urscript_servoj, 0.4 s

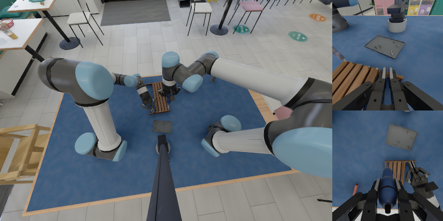R joints 37 -12 117 105 90 35, 288 -77 236, 0 0 -100, -5 100 0, 30. L joints 19 26 114 89 55 19, 299 53 42, -79 -33 -52, -34 94 -8, 5. Camera -99 -8 842, 43 -6 -90, -13 -99 0
servoj([0.6534, -0.2108, 2.0465, 1.8361, 1.5721, 0.6056]) # right
rq_move(165) # right
servoj([0.3271, 0.4546, 1.9947, 1.5559, 0.9681, 0.3295]) # left
rq_move(240) # left

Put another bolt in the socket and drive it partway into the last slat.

servoj([0.6542, -0.2077, 2.0508, 1.8433, 1.5725, 0.6064]) # right
rq_move(255) # right
servoj([0.3282, 0.4574, 2.0029, 1.5778, 0.9664, 0.3301]) # left
rq_move(233) # left
